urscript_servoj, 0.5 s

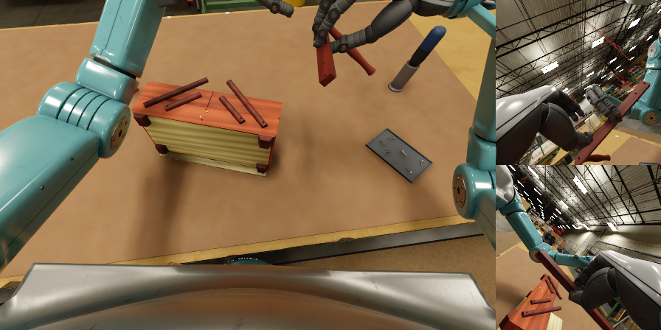R joints 52 29 -9 114 98 -81 -20, 457 -104 1088, 4 60 -80, 21 78 60, 3, tips 13 36 123, 17 53 125, 3 53 125. L joints 71 3 -26 68 111 -76 -52, 528 -67 1116, -22 -78 -59, 5 60 -80, 33, tips 15 -23 124, 21 -71 126, 4 -71 125. Torso joints 245. Base. Camera 157 0 1280, 46 1 -89, 2 -100 0
servoj([0.9102, 0.5087, -0.1606, 1.9918, 1.7046, -1.4112, -0.3415]) # right
rq_move(248) # right
set_thumb([0.013, 0.036, 0.123]) # right
set_index([0.017, 0.053, 0.125]) # right
set_middle([0.003, 0.053, 0.125]) # right
servoj([1.2435, 0.0600, -0.4610, 1.1837, 1.9364, -1.3322, -0.9054]) # left
rq_move(166) # left
set_thumb([0.015, -0.023, 0.124]) # left
set_index([0.021, -0.071, 0.126]) # left
set_middle([0.004, -0.071, 0.125]) # left
set_torso([0.245])
set_base([0.000, 0.000, 0.0000])

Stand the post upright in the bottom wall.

servoj([0.9130, 0.5070, -0.1644, 1.9923, 1.7013, -1.4106, -0.3391]) # right
rq_move(255) # right
set_thumb([0.012, 0.059, 0.113]) # right
set_index([0.020, 0.037, 0.118]) # right
set_middle([0.005, 0.045, 0.121]) # right
servoj([1.2426, 0.0620, -0.4591, 1.1843, 1.9382, -1.3343, -0.9070]) # left
rq_move(167) # left
set_index([0.021, -0.071, 0.125]) # left
set_base([0.000, -0.059, -0.0199])
